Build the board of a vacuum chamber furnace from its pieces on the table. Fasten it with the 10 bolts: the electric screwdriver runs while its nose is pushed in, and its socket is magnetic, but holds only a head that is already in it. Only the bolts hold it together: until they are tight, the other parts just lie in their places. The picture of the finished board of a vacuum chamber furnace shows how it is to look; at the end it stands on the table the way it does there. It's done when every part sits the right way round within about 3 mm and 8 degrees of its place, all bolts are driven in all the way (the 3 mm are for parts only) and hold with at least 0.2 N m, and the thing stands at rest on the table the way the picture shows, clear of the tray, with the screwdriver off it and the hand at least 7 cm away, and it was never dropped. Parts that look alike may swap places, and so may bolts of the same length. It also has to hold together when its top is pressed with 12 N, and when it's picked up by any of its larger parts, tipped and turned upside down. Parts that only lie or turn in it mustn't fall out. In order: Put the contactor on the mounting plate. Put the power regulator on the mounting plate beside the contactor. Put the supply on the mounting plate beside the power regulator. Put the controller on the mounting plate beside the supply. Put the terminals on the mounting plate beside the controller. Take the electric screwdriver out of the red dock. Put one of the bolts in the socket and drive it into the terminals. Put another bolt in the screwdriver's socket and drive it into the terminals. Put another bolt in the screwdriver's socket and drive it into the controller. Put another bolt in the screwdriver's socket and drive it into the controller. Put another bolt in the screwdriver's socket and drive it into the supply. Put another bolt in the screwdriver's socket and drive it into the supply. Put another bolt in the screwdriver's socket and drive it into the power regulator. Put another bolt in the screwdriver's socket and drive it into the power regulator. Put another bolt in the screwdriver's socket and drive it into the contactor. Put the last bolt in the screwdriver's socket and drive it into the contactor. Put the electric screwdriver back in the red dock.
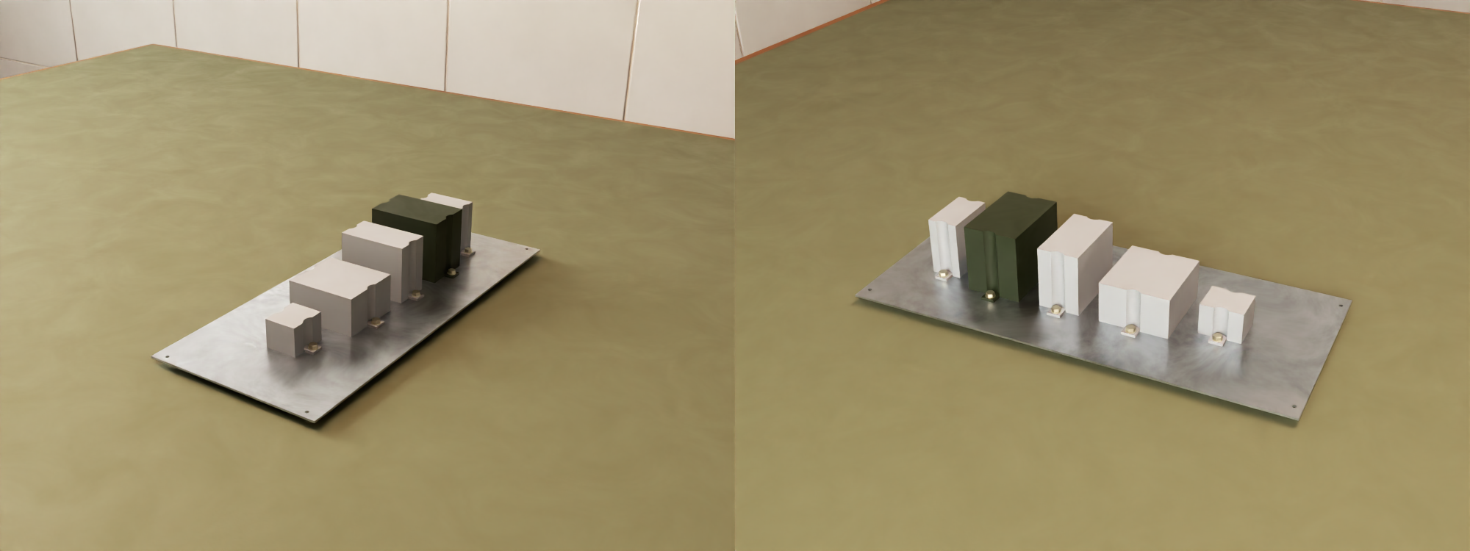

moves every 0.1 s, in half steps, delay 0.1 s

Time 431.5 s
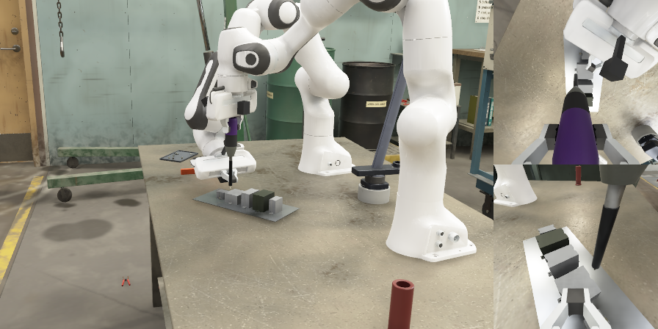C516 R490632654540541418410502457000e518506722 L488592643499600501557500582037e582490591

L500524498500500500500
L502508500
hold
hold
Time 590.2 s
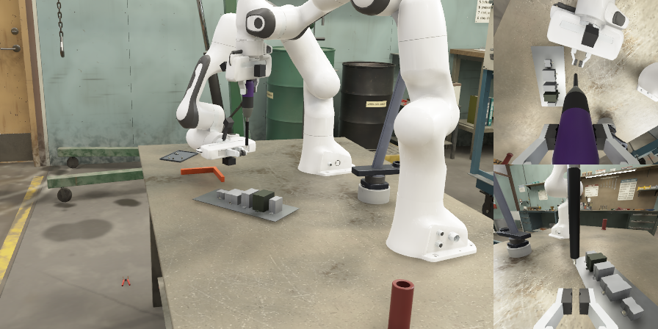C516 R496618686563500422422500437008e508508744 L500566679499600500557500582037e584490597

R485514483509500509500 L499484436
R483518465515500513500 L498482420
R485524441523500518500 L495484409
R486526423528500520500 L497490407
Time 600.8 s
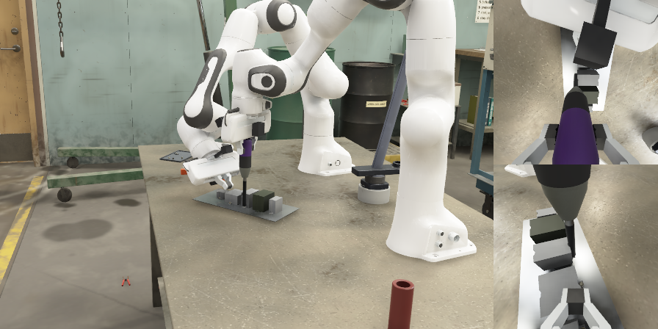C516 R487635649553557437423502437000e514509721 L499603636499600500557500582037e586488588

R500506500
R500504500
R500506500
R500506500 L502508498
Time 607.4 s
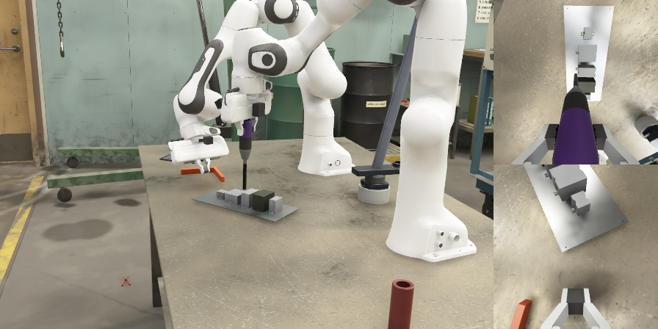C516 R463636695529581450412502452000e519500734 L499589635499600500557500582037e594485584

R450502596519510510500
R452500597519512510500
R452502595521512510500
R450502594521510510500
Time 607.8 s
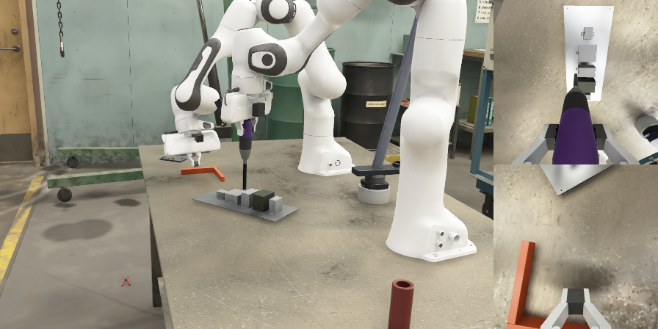C516 R451636719519590462408502461000e518500737 L499589635499600500557500582037e594485584

R450504596521510508500
R450502598519512508500
R452502597519512508514
R451502592521510508509
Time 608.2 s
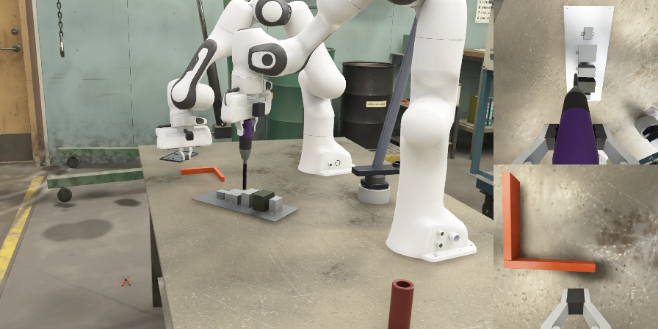C516 R442636738512595472405503469000e515502740 L499589635499600500557500582037e594485584

R451502590521510508500
R453504591522510506500
R454502595522512506500
R455504593522512506500e474526494
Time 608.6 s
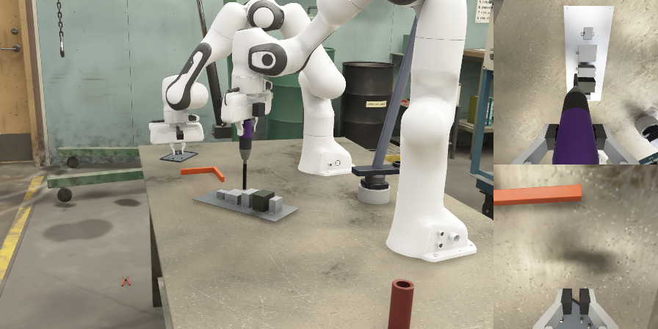C516 R432637758506599487403503477008e511506741 L499589635499600500557500582037e594485584

R452504595522510506500
R457510583520508506500
R464514573516508505500
R476518548512506503500
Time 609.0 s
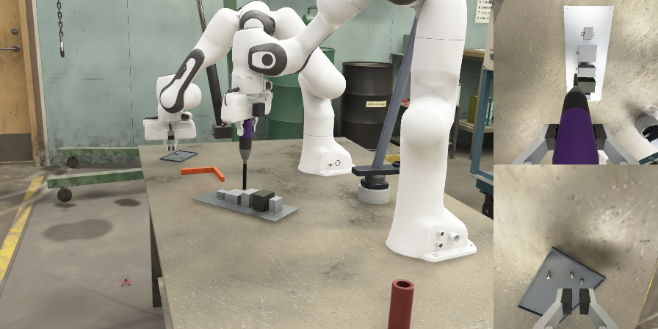C516 R422639778502600501401502485008e504513741 L499589635499600500557500582037e594485584

R488518527
R495512508
R500506502
hold
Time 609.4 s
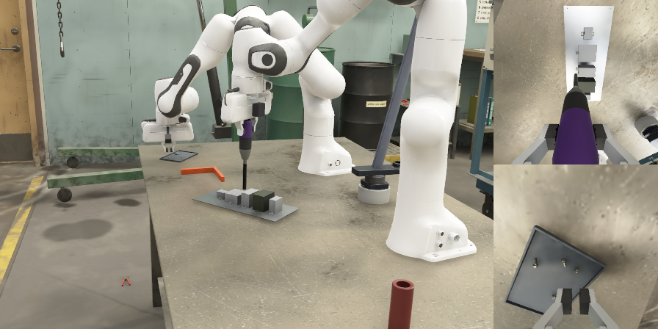C516 R421641780502600503401502485008e502516741 L499589635499600500557500582037e594485584

hold
hold
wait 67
L502496504
L503486518
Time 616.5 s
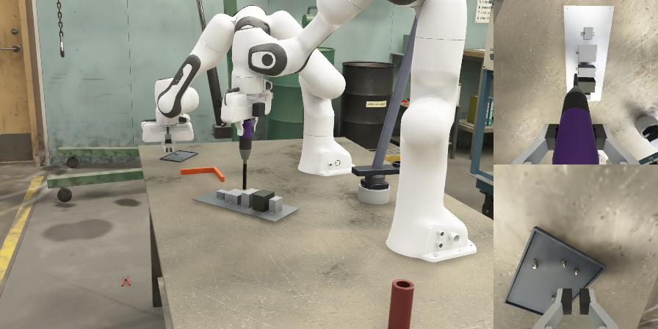C516 R421641780502600503401502485008e502516741 L499588636500600500557500582037e594485584

L501476536
L502468556
R500502500 L501464568
R498510502500498500500 L500458576
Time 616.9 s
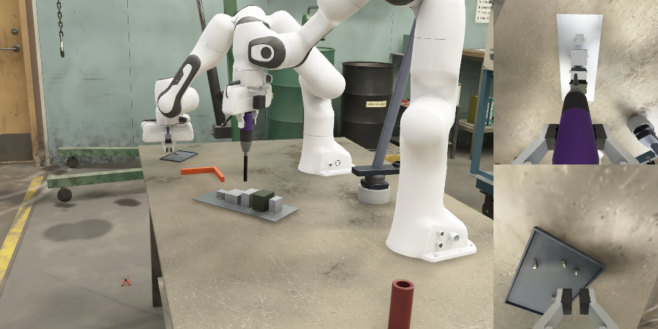C516 R421641780502600503401502485008e502516741 L500583647499600500557500582037e593486586

R498518502500496500500 L500454578
R500520500 L500452580
R500518498502498500500 L502452582
R500514500 L500454580
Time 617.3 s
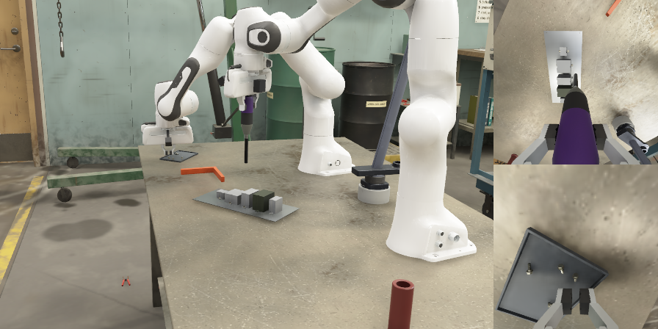C516 R421645780502600503401502483008e500518741 L500573664499600500557500582037e589487591

R500508500500498500500 L500456578
R500506502 L501466568
R500506500 L502478554502502500500e488510525
R502506500 L501492534
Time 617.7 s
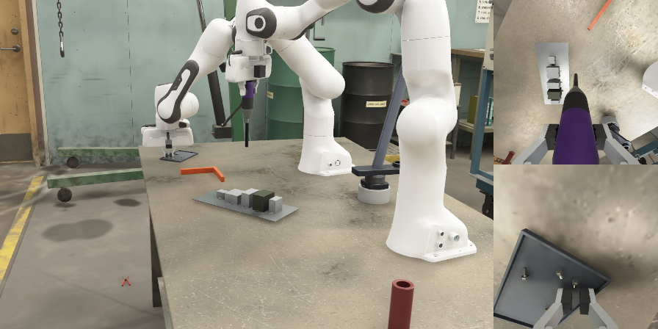C516 R421647780502600503402502482008e499519742 L500566679500600500557500582037e585490597

L501500518
R500502500
R500502500
R500502500
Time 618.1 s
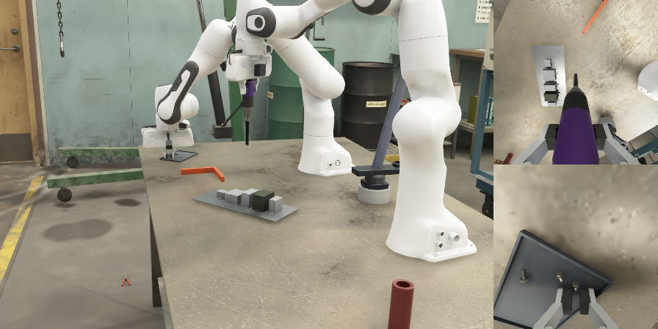C516 R421647780502600503402502482008e499519742 L501566681500600501558500582037e584490598

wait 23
R500500500500500500503
R500500500500500500503
R500500500500500500503
R498500500500500500495
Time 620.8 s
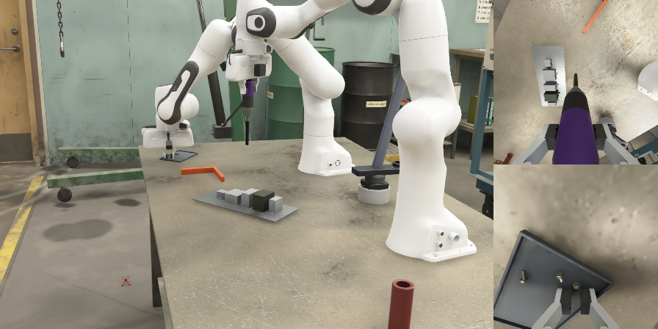C516 R421647780502600503402502482011e499519742 L500566681500600501558500582037e584490598

hold
hold
hold
hold
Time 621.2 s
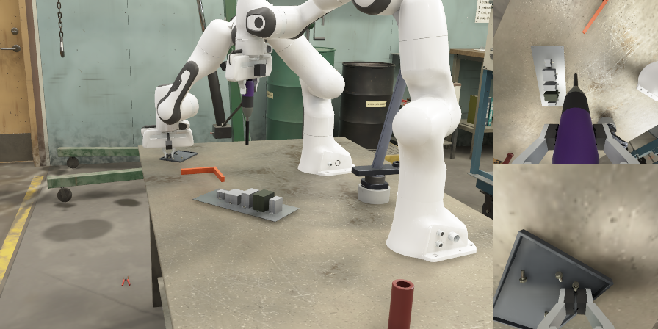C516 R421647780502600503402502482003e499519742 L500566681499600501558500582037e584490598

hold
hold
hold
hold
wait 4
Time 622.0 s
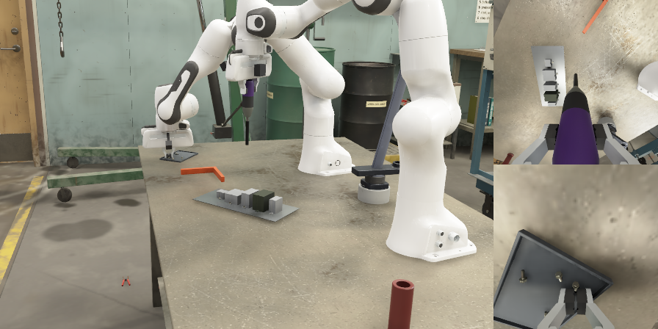C516 R421647780502600503402502482003e499519742 L500566681500600501558500582037e584490598

hold
hold
hold
hold
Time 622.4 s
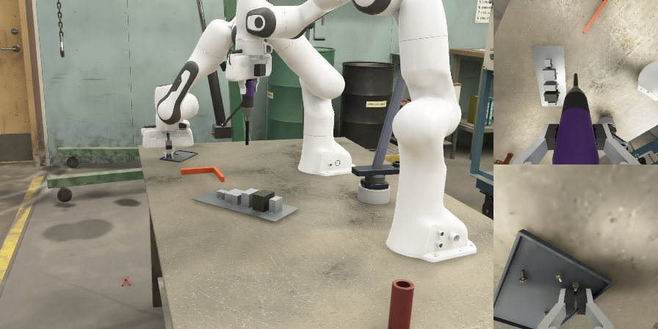C516 R421647780502600503402502482003e499519742 L500566681499600501558500582037e584490598

hold
hold
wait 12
R502492500
R502484498
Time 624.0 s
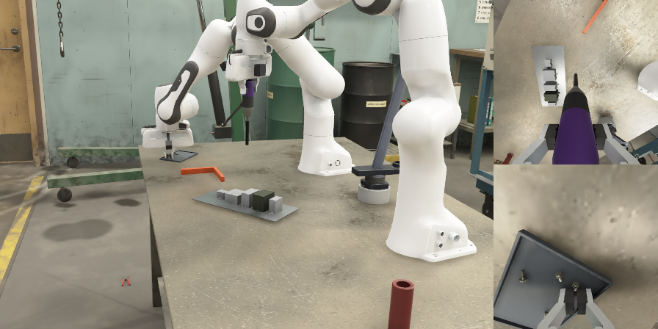C516 R421646780502600503402502482003e499519742 L500566681500600500558500582037e584490598

R509474487494500500500
R524472474486498497500
R536470455478498496500
R549476436470496494500
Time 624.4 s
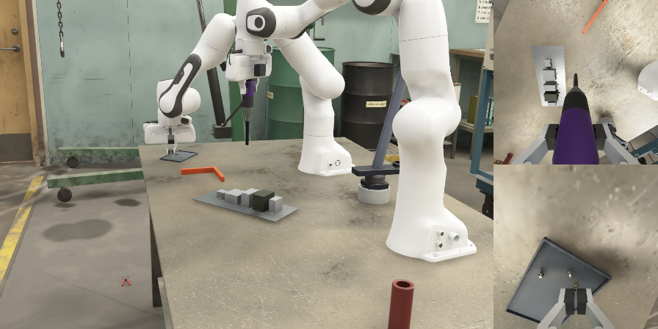C516 R427640773504600491402502481003e504512743 L500566681500600501558500582037e584490598

R560478424464496493500
R567478419463496491500
R569480417461494491500
R569480417461494489500
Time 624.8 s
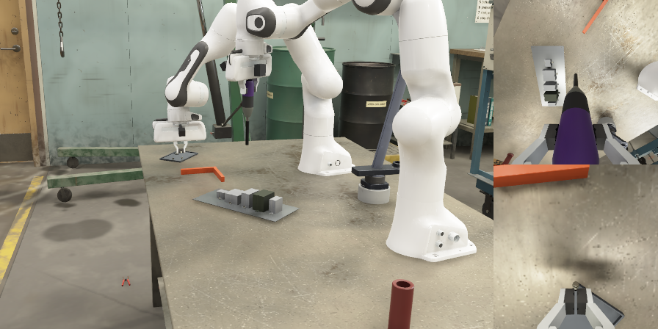C516 R439636757509594468403501477003e512503747 L500566681500600501558500582037e584490598

R567482417461494489500
R565480415459494489500
R565480419459494489500
R564480421461494489500
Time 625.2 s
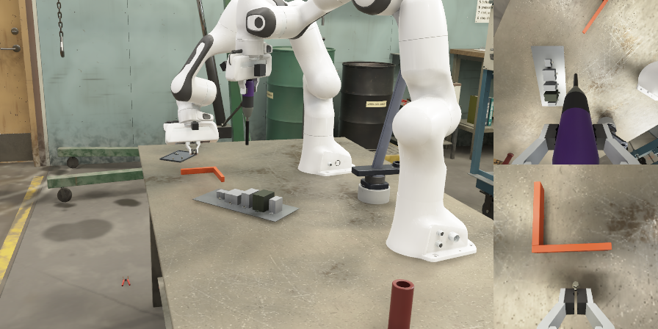C516 R453632739517581443404501472003e518499750 L501566681500600501558500582037e584490598

R565480419461494487500
R567478417461494487500
R567478417461494487500
R565476419461494485500
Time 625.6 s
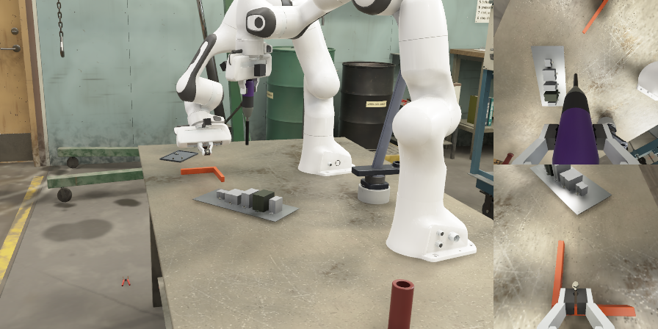C516 R468628721526560424405500468003e520497750 L500566681500600501558500582037e584490598

R564476423461494485500
R566476425461494485500
R566478423461496485500
R566480423461496485500
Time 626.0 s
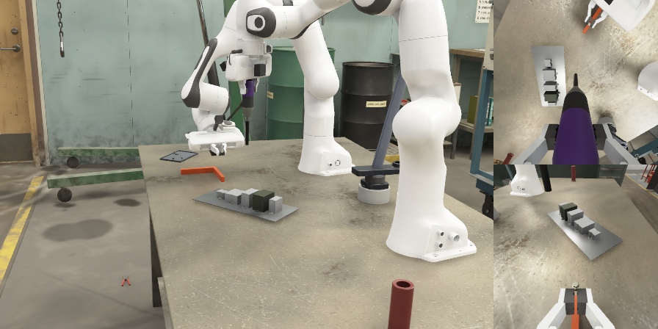C516 R483622702535531411407501464003e519498749 L500566681499600501558500582037e584490598

R566480423463494485500
R562480427463494485500
R554482432469496488500
R545486441477496490500
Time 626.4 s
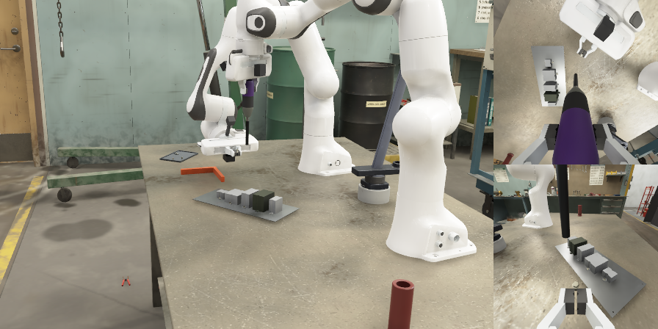C516 R495618689539508408408500461003e514502747 L500566681499600500558500582037e584490598

R532490454485498493500
R521496468
R509498483
hold
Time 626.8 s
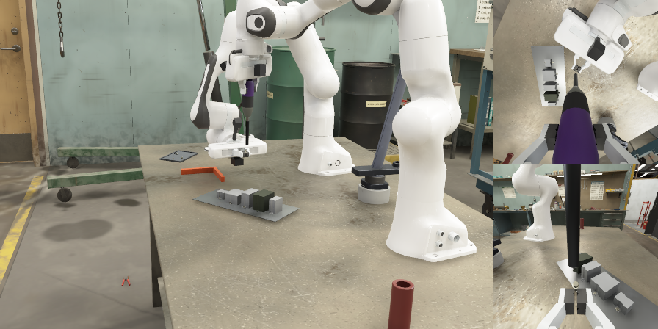C516 R499617681540500408408500460003e513503745 L500566681500600500558500582037e584490598

hold
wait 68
L498500500
L496504500
L494510500
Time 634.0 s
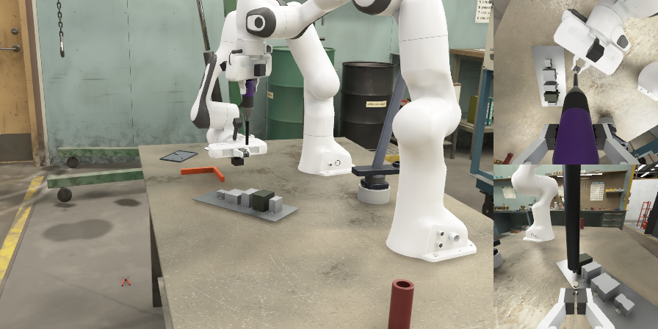C516 R499617681540500408408500460003e513503745 L500566681499600501558500582037e584491598

L494516498
L494516498
L496512498
L498510500
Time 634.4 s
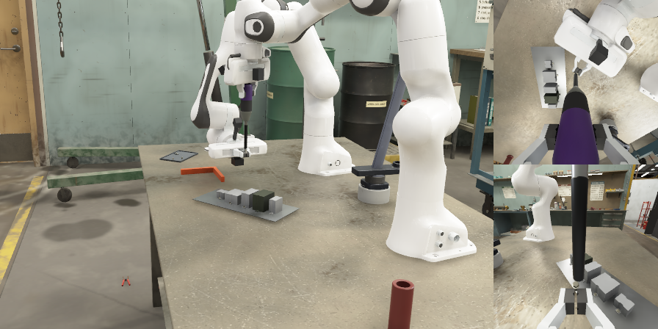C516 R499617681540500408408500460003e513503745 L499570680500600500558500582037e583491599

L500508500
R500500500498498500500 L502508500
L500506502
R500498498 L500504500
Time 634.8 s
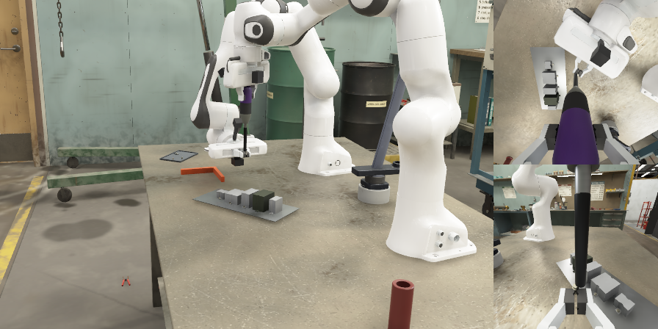C516 R499617681541500409409500459003e512504745 L499571680499600501557500582037e582491599

hold
L502502498
R500498500 L502502498
L502500496
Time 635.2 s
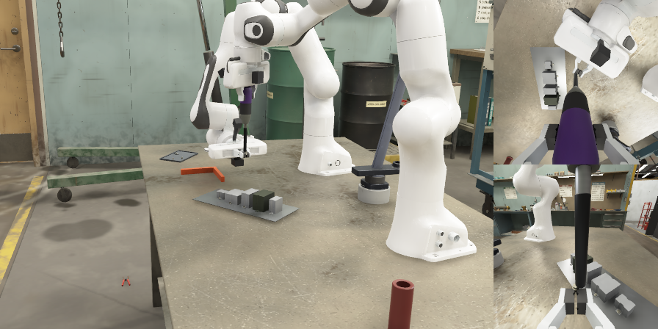C516 R499617681541500409409500459003e512504745 L499571680499600500558500582037e583491599

L500496498
L502490500
L502484504
L504480506500500500500
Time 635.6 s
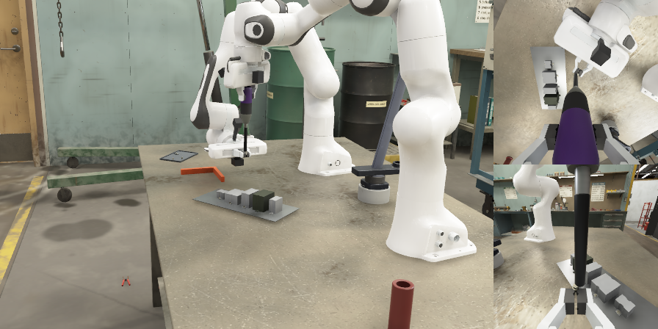C516 R499617681541500409409500459003e513504745 L499571680500600500558500582037e583491598

L502480504
R500500500 L502486502
hold
hold
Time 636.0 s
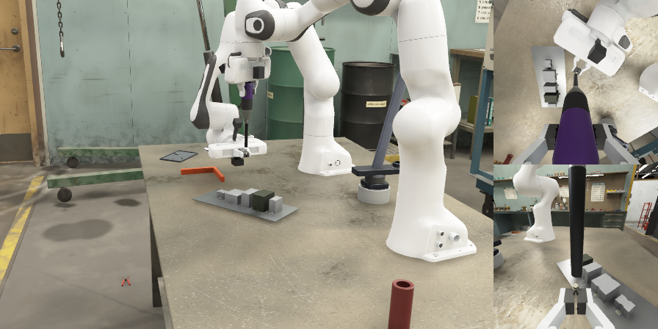C516 R499617681541500409409500459003e513504745 L500568681500600500557500582037e583491598

hold
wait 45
L500502502
L500508502
L500514500
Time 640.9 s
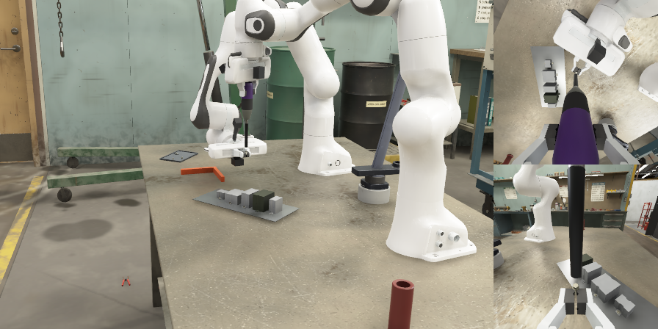C516 R499617681541500409409500459003e513504745 L500569681500600500557500582037e583491598

L500512500
L500510500
L500510500
L500510500
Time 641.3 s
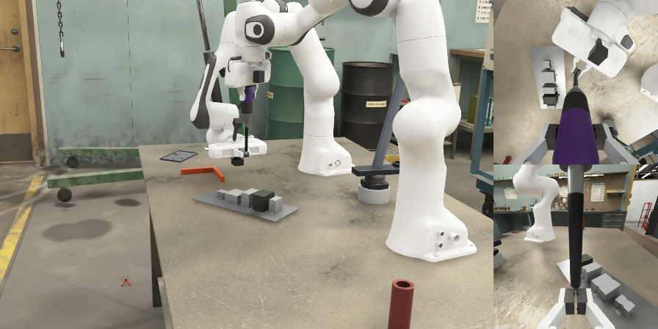C516 R499617681541500409409500459003e513504745 L500571681500600500558500582037e583491599

L500512500
L502512500
L502512500
hold
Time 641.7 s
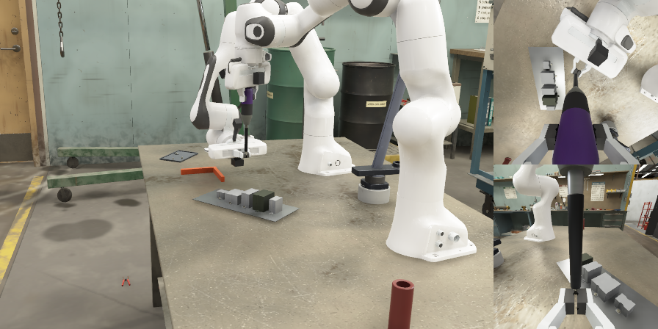C516 R499617681541500409409500459003e512504745 L500573681499600501557500582037e583491599

L500510498498500498500
R500496500 L500506498
hold
L500502498
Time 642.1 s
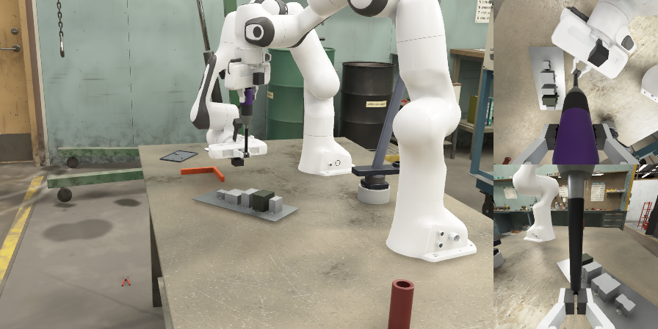C516 R500617681541500409409500459003e513504745 L500572681500600501557500582037e582491599

L500500500
L500500500
hold
hold
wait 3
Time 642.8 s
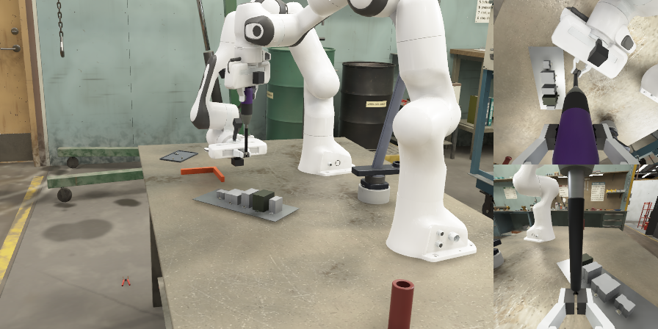C516 R499617681541500409409500459003e513504745 L500572681500600500557500582037e582491599

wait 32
R500498500500500500506
hold
hold
L500500500
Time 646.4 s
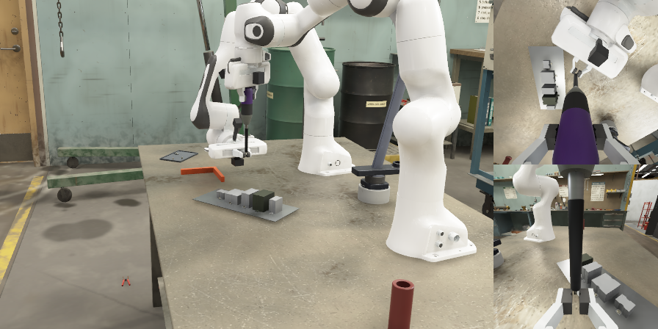C516 R499617681541500409409500459007e513503745 L500572681500600500557500582037e582492599

hold
R497498508 L500492500
R493500517 L500480498
R488500523 L500470498
R490500523 L498466502
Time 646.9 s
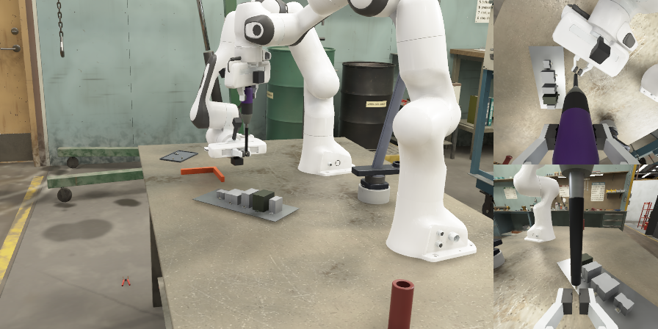C516 R498617683541500409409500459007e513504746 L500570681500600500557500582037e583491599

R493500517 L500478502
L500488502
hold
L500498500
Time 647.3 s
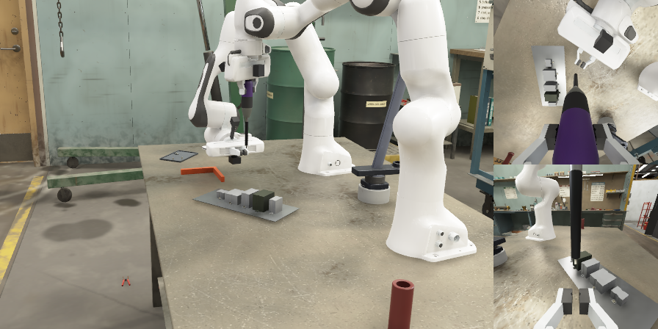C516 R497617686541500409409500459007e512504747 L500566681500600500557500582037e583491598

hold
hold
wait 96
L500498498
R496504502502500500500 L503506488
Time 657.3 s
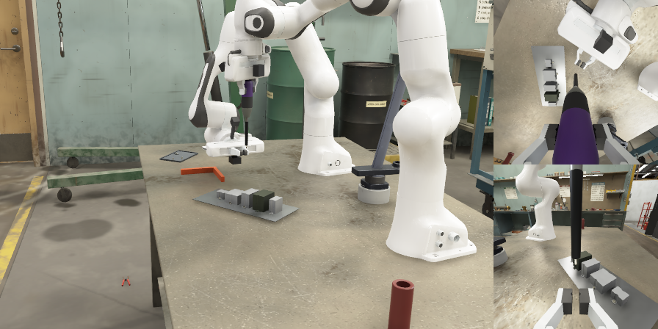C516 R497617686541500409409500459007e512504747 L500566681500600500557500582037e583491598

R492508501506500502493 L508518473
R489514487514500505500 L514532455
R487520465521500510500 L521542441
R487526439531498514500 L523546434
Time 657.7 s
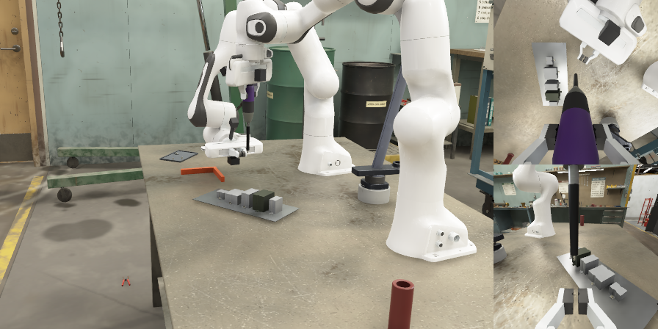C516 R495619684541507409409500459000e514503744 L502572674500600500558500582037e587488594

R486530419541498517500 L523548432500500502500
R489534409545498518500 L522548429
R489536413545500520500 L522548427
R492534423539500519500 L519546439
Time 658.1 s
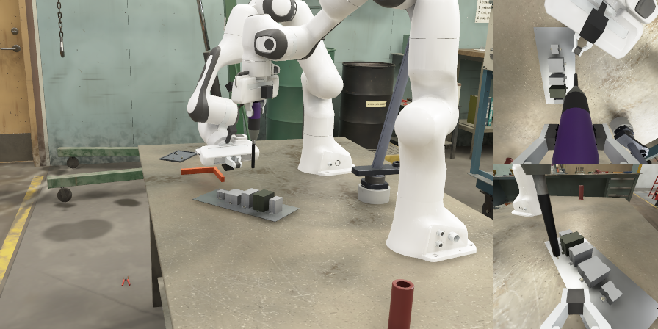C516 R492626668540537416410502457000e519500733 L507583659499600500558500582037e593486588

R495530435531500514500 L518546455
R499528460521500510500 L510544473
R500520478511500507500 L503540486
L500532496
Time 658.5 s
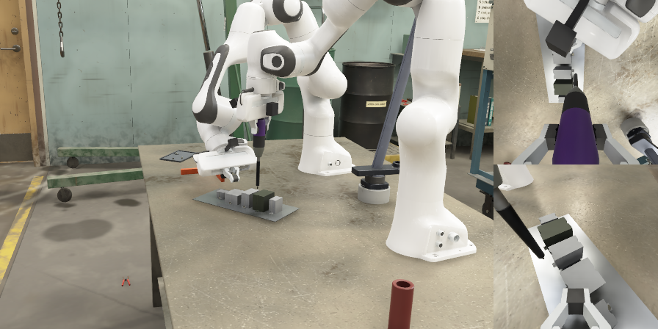C516 R491633656537557426410502457000e520502726 L509594650499600500558500582037e593486588

R500504498 L500524500
L500512502
L500504500
hold
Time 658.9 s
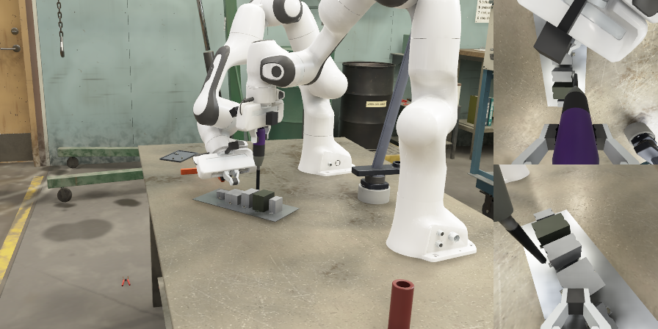C516 R491634655536557426410502457000e520502726 L509598650499600500557500582037e591486589

hold
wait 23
L498500498
L494502496
L492504493
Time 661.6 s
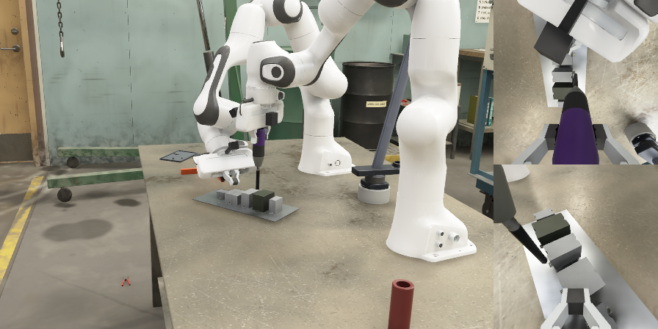C516 R491634655536557426410502457000e520502726 L509598650499600500558500582037e591486589

L492504495
L496504498
L498506498
L498506498
